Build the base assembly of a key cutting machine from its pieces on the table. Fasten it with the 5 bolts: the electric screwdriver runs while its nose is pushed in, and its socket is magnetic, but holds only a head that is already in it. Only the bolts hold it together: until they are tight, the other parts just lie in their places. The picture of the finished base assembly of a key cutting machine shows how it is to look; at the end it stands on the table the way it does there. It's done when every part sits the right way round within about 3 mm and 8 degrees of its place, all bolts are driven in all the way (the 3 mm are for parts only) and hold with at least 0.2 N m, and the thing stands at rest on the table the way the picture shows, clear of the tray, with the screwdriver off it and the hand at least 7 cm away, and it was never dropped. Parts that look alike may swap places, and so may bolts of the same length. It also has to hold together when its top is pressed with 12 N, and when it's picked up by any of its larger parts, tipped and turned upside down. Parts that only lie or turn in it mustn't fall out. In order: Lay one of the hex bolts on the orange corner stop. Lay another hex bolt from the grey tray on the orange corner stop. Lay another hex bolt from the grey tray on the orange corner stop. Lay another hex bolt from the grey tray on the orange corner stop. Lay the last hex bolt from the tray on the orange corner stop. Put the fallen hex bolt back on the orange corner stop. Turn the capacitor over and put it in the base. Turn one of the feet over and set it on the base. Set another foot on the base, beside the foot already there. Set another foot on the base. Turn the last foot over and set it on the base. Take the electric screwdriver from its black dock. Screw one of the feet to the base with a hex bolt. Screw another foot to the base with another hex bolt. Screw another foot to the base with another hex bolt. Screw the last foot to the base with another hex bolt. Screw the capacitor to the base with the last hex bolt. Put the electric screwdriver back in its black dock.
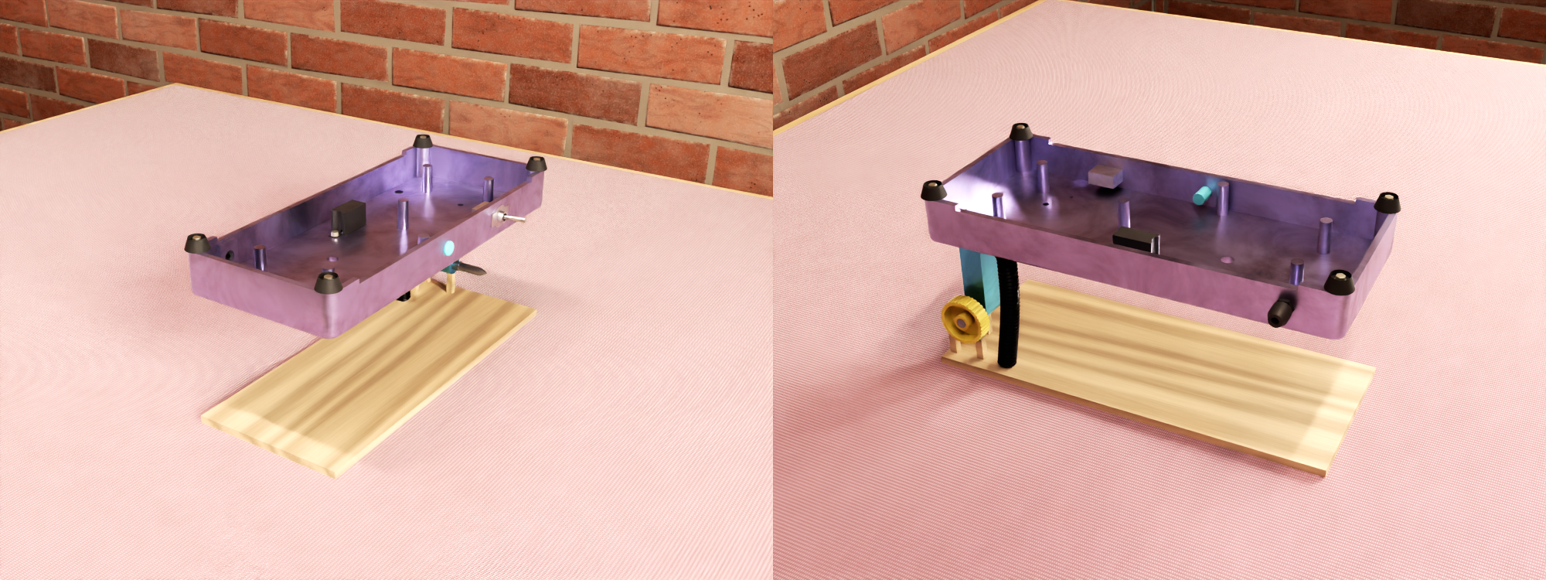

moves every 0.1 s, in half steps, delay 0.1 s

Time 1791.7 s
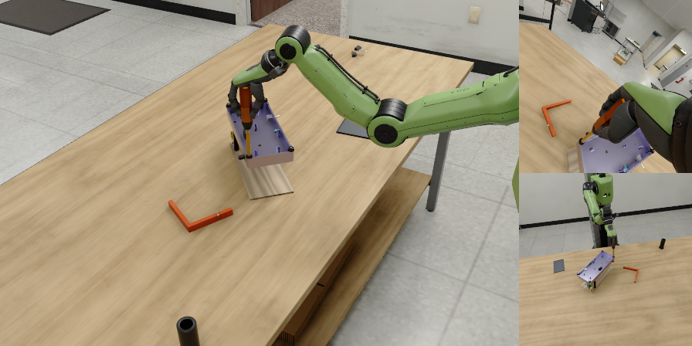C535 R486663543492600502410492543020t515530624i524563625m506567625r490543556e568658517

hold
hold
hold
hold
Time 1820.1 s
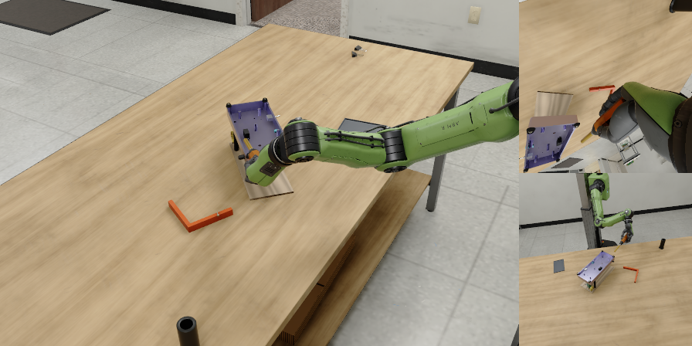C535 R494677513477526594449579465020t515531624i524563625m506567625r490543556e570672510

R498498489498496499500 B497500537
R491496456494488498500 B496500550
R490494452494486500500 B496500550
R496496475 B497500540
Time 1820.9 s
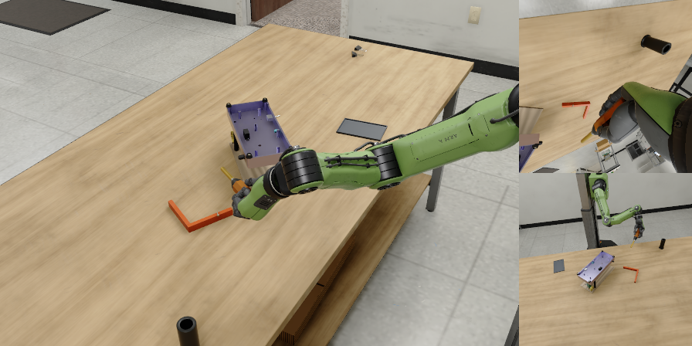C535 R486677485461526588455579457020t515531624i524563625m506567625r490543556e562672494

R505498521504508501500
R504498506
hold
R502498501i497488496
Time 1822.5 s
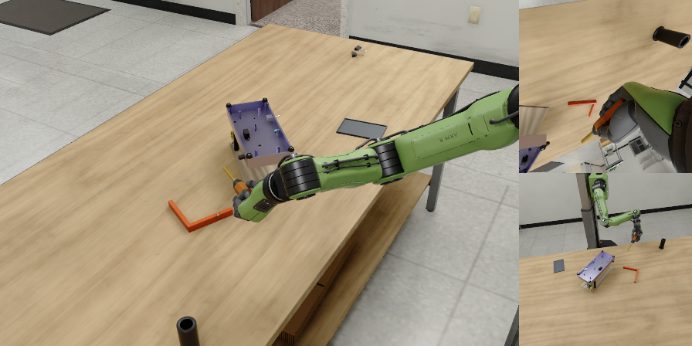C535 R486685489462524589454579459020t515531624i523564625m506567625r490543556e565673499

R500580494498486499500
R504580495496486499500
R505572498496488499500
R507562498496490499500
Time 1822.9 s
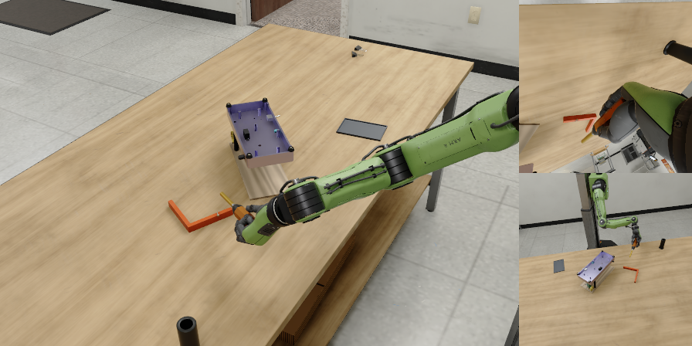C535 R485702488454526585459579454020t515531624i523564625m506567625r490543556e571678501

R509552499496492500500
R509544499496494499500
R508534501498494499500
R504518500
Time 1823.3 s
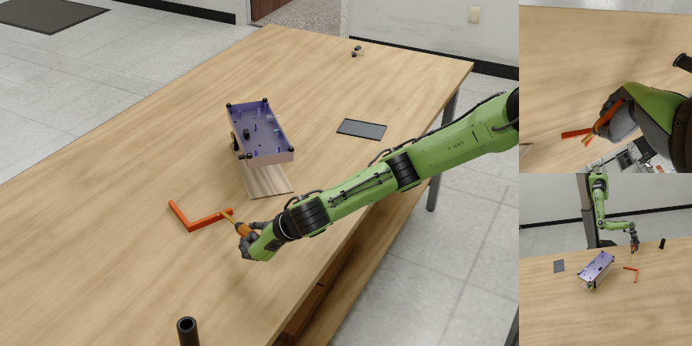C535 R486714488449528581462578449020t515531624i523564625m506567625r490543556e576681503

R503504499
hold
hold
hold
hold
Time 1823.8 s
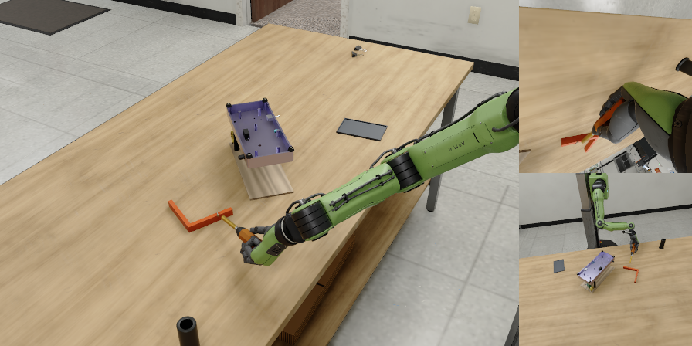C535 R487717488447529580463577448020t515531624i523564625m506567625r490543556e577682503

hold
hold
hold
hold
hold
hold
hold
hold
hold
hold
hold
hold
hold
hold
hold
Ri499488496
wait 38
Rt502527490
hold
hold
hold
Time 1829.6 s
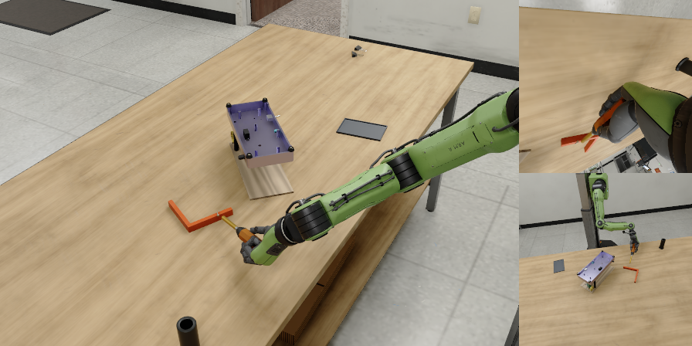C535 R487717488447529580463577448020t515531624i524563625m507567625r490543556e577682503

hold
Ri497488496
Rt502527489
hold
hold
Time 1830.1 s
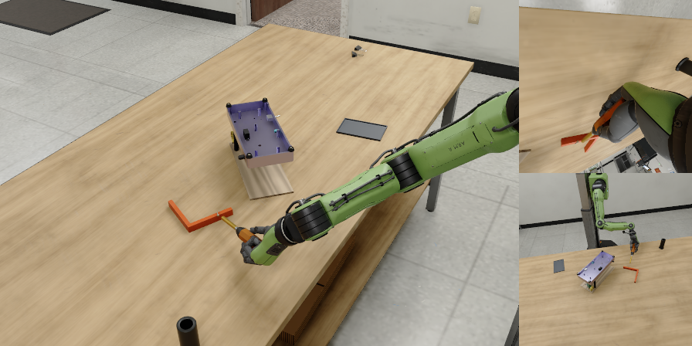C535 R487717488447529580463577448020t515531624i524563625m506567625r490543556e577682503

hold
hold
hold
hold
hold
hold
hold
Ri498488496
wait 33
R500498500
R495504507
R490512515503502499500
R486514520
R487512519
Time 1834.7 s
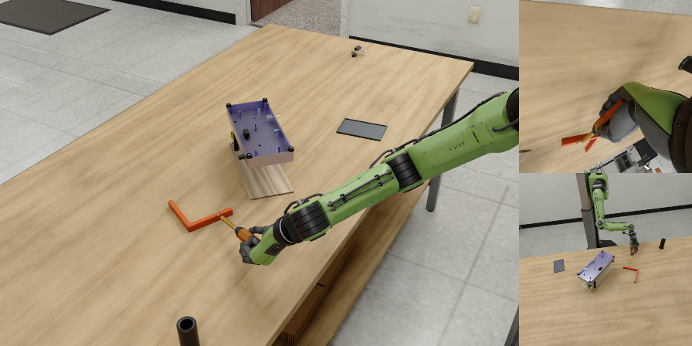C535 R486718490448528581463578449020t515531624i524563625m506567625r490543556e577682503

R490508515499502502500i498489496
R494504511
R498500506499500502500t501527489
hold
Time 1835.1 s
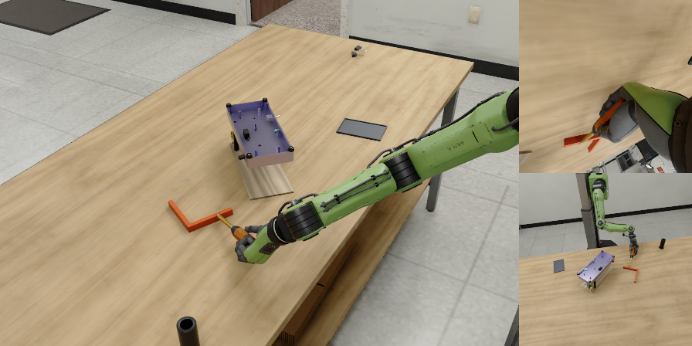C535 R483721494449528581462578450020t515531624i524564625m506567625r490543556e576681503

hold
hold
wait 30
R499496502503500499500
hold
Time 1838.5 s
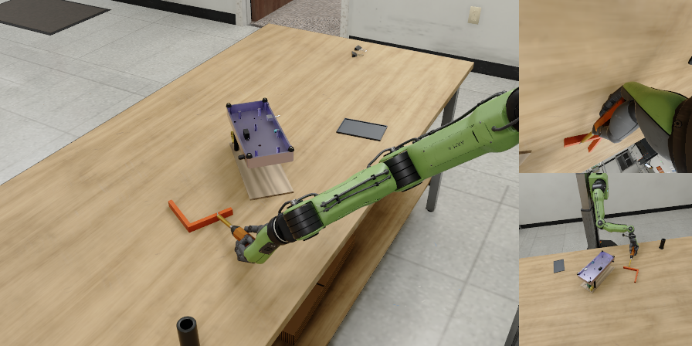C535 R483721494449528581462577449020t515531624i524564625m506567625r490543556e576681503

R499498502
R499498502
R499498502i499489497
R499500502
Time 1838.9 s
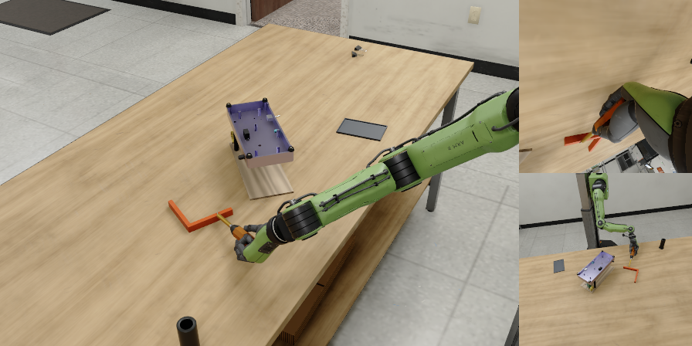C535 R483720495449527581463578450020t515531624i524564625m506567625r490543556e576681503

Rm499480490
R500500500
hold
R500500500
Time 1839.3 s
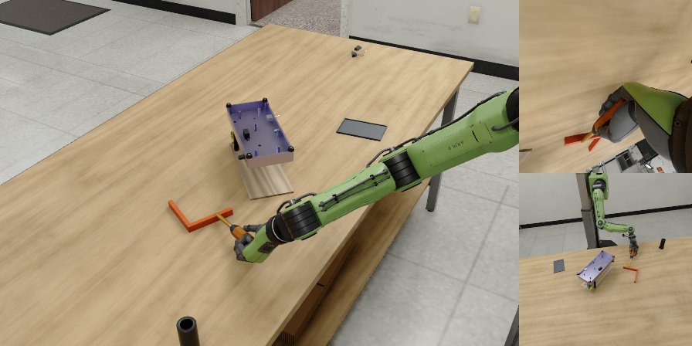C535 R482721495449527581463578450019t515531624i525563625m507567625r490543556e576681503

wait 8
Rt502527489
hold
hold
hold
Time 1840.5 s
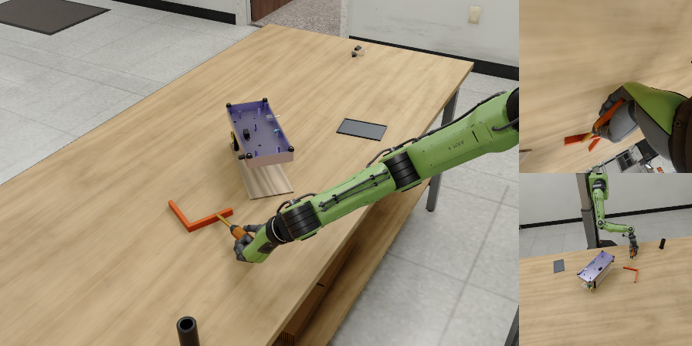C535 R482721495449527581463578450019t515531624i525563625m507567625r490543556e576681503

Rm499480491
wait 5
Rt502527489
hold
hold
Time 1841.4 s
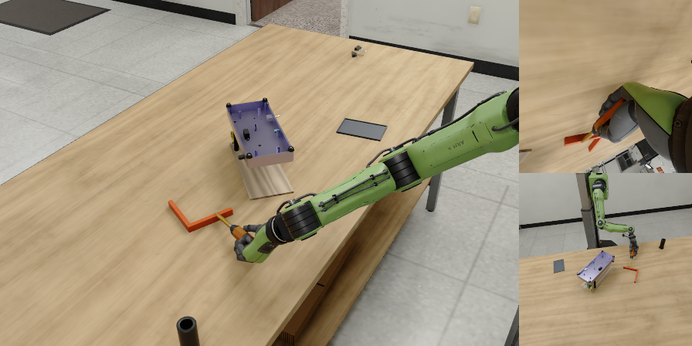C535 R482721495449527581463578450020t515531624i525563625m507567625r490543556e576681503

hold
hold
hold
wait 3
Rt503527489
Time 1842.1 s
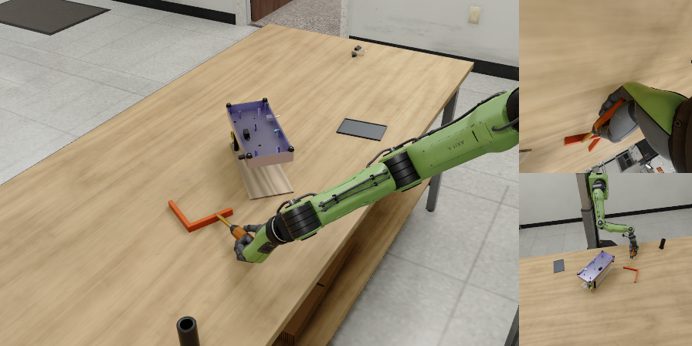C535 R482721495449527581463578450020t515531624i525563625m507567625r490543556e576681503

hold
hold
Ri497489496
Rt501527489
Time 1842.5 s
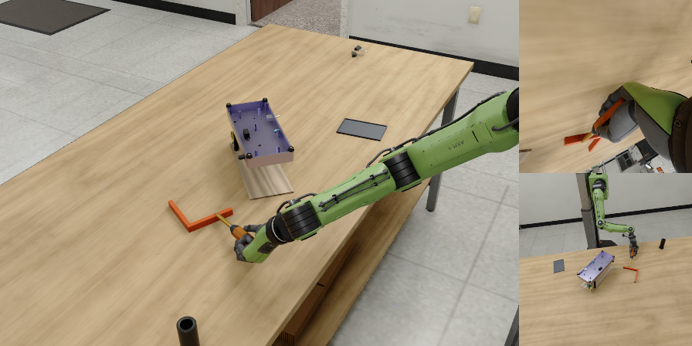C535 R482721495449527581463578450020t516531624i525563625m507567625r490543556e576681503

hold
hold
hold
hold
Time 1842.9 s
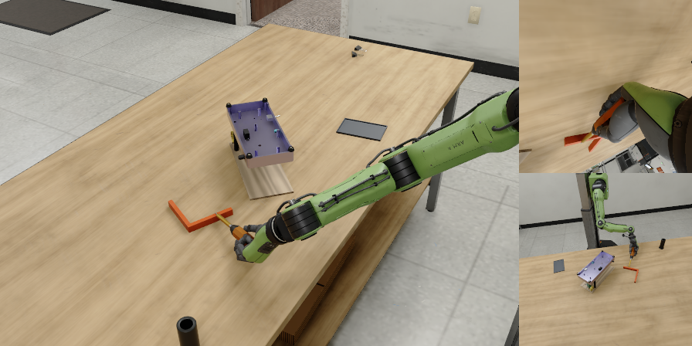C535 R482721495449527581463578450020t516531624i524564625m507567625r490543556e576681503

hold
hold
hold
hold
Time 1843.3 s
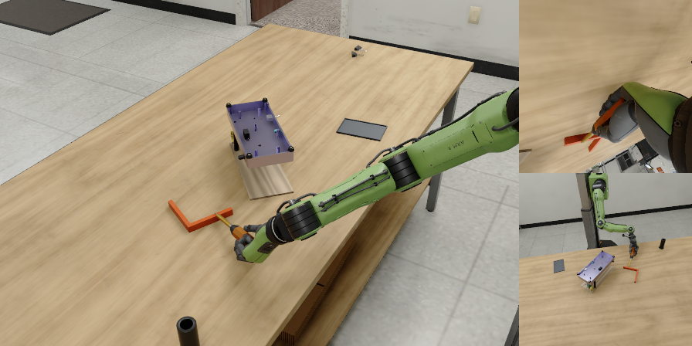C535 R482721495449527581463578450020t516531624i524564625m507567625r490543556e576681503

hold
hold
hold
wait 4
Rt500527489
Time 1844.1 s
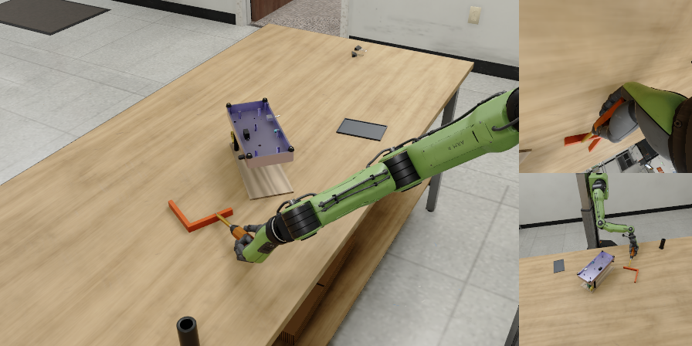C535 R482721495449527581463578450020t516531624i524564625m507567625r490543556e576681503

hold
hold
hold
hold
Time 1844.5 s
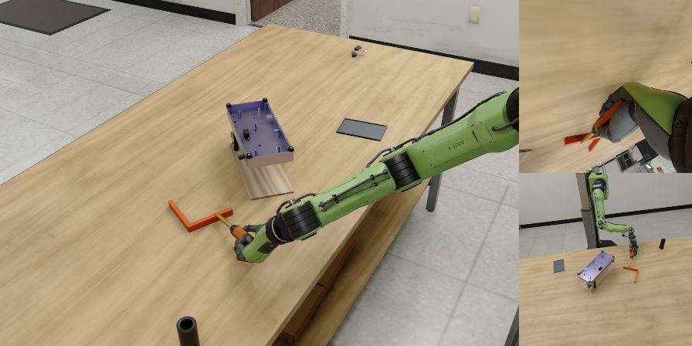C535 R482721495449527581463578450020t516531624i524564625m507567625r490543556e576681503

hold
hold
hold
hold
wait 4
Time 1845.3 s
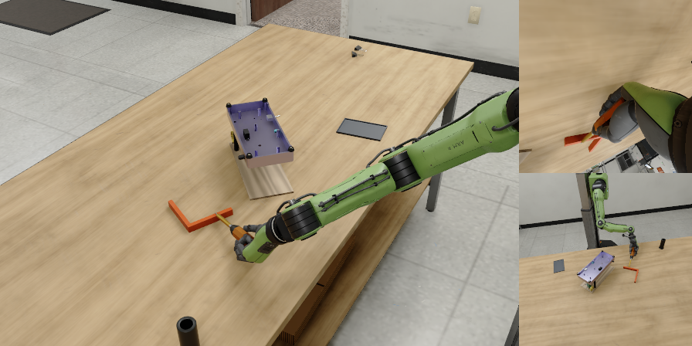C535 R482721495449527581463578450020t516531624i524563625m507567625r490543556e576681503

hold
hold
hold
hold
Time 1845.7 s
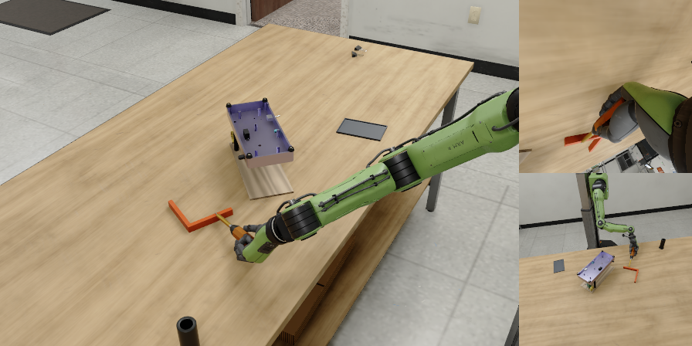C535 R482721495449527581463578450020t516531624i524563625m507567625r490543556e576681503

hold
hold
hold
hold
hold
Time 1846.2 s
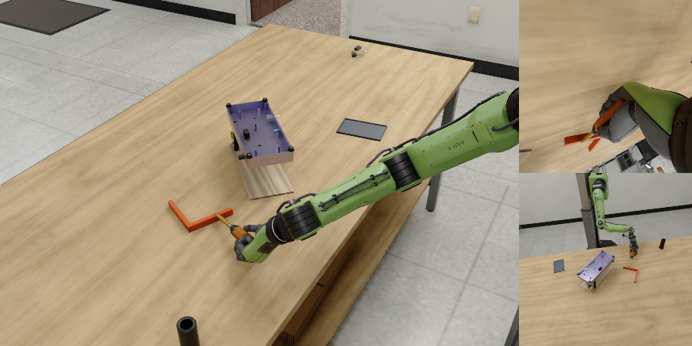C535 R482721495449527581463578450020t516531624i524563625m507567625r490543556e576681503

hold
hold
Ri498490497
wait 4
R497500501
R497500503
R498500506499500502500
hold
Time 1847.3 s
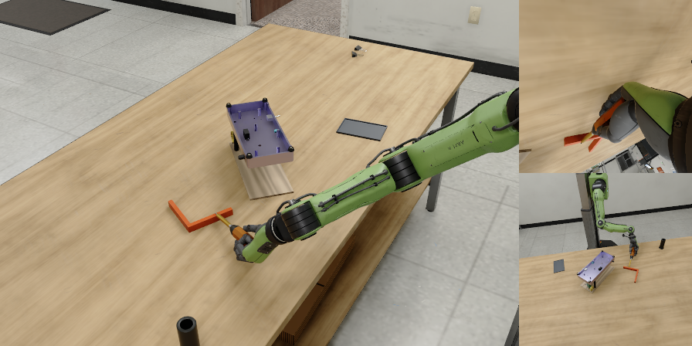C535 R482721495449527581462578450020t516531624i524564625m507567625r490543556e575681503

R498500506
R495500507
hold
R497500507499502502500t501527489
